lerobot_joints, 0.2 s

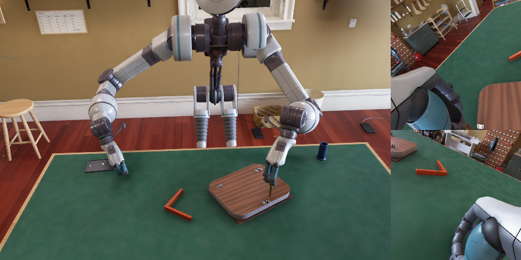R joints 5 57 9 105 76 -53 -10, 542 -487 772, -8 21 -97, 96 27 -2, 0, tips 25 48 133, 29 64 135, 9 56 78. L joints 63 30 -29 97 45 -81 5, 801 161 936, -1 -2 -100, -88 47 0, 22, tips 24 -37 153, 34 -78 154, 9 -80 155. Torso joints 476. Base. Camera 1793 -144 1795, -85 0 -53, 2 100 -3
{"right_j1.pos": 4.8, "right_j2.pos": 57.5, "right_j3.pos": 8.8, "right_j4.pos": 105.2, "right_j5.pos": 75.6, "right_j6.pos": -53.4, "right_j7.pos": -9.8, "right_grip.pos": 0, "right_thumb_x.pos": 25.1, "right_thumb_y.pos": 48.5, "right_thumb_z.pos": 132.9, "right_index_x.pos": 28.6, "right_index_y.pos": 64.0, "right_index_z.pos": 135.1, "right_middle_x.pos": 8.9, "right_middle_y.pos": 55.6, "right_middle_z.pos": 78.4, "left_j1.pos": 63.4, "left_j2.pos": 29.6, "left_j3.pos": -28.7, "left_j4.pos": 97.4, "left_j5.pos": 44.6, "left_j6.pos": -80.8, "left_j7.pos": 4.6, "left_grip.pos": 18, "left_thumb_x.pos": 23.7, "left_thumb_y.pos": -37.1, "left_thumb_z.pos": 152.9, "left_index_x.pos": 33.9, "left_index_y.pos": -78.4, "left_index_z.pos": 154.4, "left_middle_x.pos": 8.7, "left_middle_y.pos": -80.0, "left_middle_z.pos": 154.8, "t1.pos": 475.7, "forward.pos": 0.0, "left.pos": 0.0, "turn_left.pos": 0.0}

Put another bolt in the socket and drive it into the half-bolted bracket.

{"right_j1.pos": 4.8, "right_j2.pos": 57.5, "right_j3.pos": 8.8, "right_j4.pos": 105.2, "right_j5.pos": 75.7, "right_j6.pos": -53.3, "right_j7.pos": -9.8, "right_grip.pos": 0, "right_thumb_x.pos": 26.3, "right_thumb_y.pos": 52.8, "right_thumb_z.pos": 130.1, "right_index_x.pos": 28.9, "right_index_y.pos": 61.2, "right_index_z.pos": 133.8, "right_middle_x.pos": 8.9, "right_middle_y.pos": 56.1, "right_middle_z.pos": 79.1, "left_j1.pos": 63.9, "left_j2.pos": 29.7, "left_j3.pos": -28.7, "left_j4.pos": 97.0, "left_j5.pos": 46.2, "left_j6.pos": -81.0, "left_j7.pos": 2.6, "left_grip.pos": 6, "left_thumb_x.pos": 24.7, "left_thumb_y.pos": -63.1, "left_thumb_z.pos": 143.9, "left_index_x.pos": 31.6, "left_index_y.pos": -65.9, "left_index_z.pos": 150.4, "left_middle_x.pos": 8.2, "left_middle_y.pos": -66.6, "left_middle_z.pos": 148.6, "t1.pos": 475.8, "forward.pos": 0.0, "left.pos": 0.1, "turn_left.pos": 0.0}
